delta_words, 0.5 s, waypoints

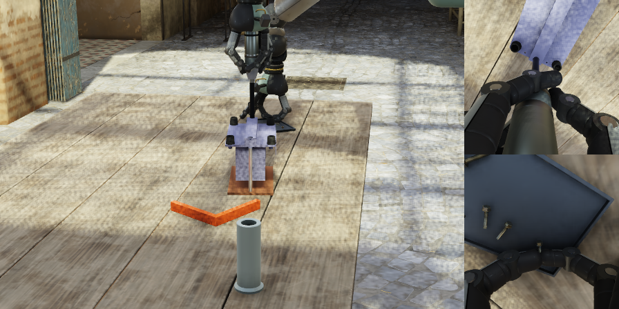R 115 564 2205, -2 100 2, -81 -3 59, 0, tips 0 -8 128, 23 93 137, 0 5 130, -23 89 139. L 36 318 1743, -2 100 -2, -95 -2 -32, 24, tips 0 14 143, 23 10 138, 0 -28 145, -23 -1 146. Camera 568, 0 29 96, 100 1 0

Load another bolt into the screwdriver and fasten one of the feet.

R down 1 tipaway 0t500503497i500501499m500497499r500499501 L down 5 tipaway 0 close 15t500474484i500500501m500527491r500506496
